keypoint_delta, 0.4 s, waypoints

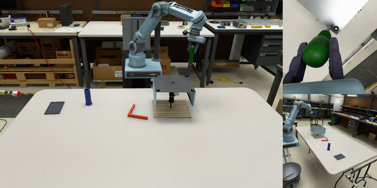R 313 423 1342, -24 92 -31, -78 1 62, 34. Base. Camera 811, 0 49 87, 100 -1 0

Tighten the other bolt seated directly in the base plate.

R500503500474502523527502481 B500500500
